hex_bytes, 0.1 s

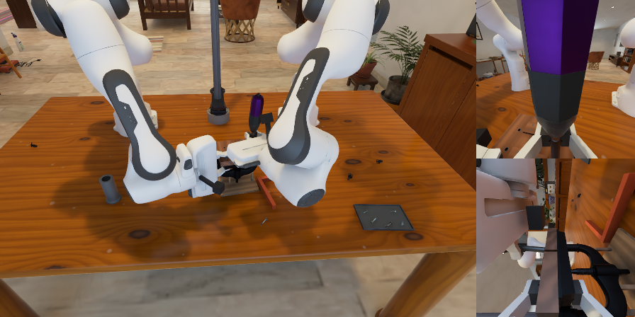R -32 536 648, 88 1 47, -1 100 0, 33. L 47 464 684, -44 0 90, 90 2 44, 11. Camera 669, 1 63 78, 100 -1 0

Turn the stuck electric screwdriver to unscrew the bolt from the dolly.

800800801800800800FFF800801800800800800FE6
